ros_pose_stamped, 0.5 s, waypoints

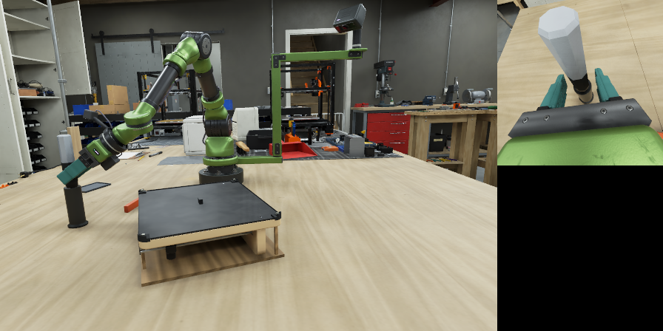R 400 -326 136, 8 -82 -57, -100 -10 0, 54. Camera 1141 149 301, -98 -4 -20, -3 100 -3
pose: {position: {x: 0.3996, y: -0.3259, z: 0.1359}, orientation: {x: 0.656, y: -0.594, z: 0.344, w: 0.314}}
gripper: {position: 0.0543}

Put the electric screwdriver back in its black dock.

pose: {position: {x: 0.3977, y: -0.3009, z: 0.1526}, orientation: {x: 0.656, y: -0.595, z: 0.343, w: 0.314}}
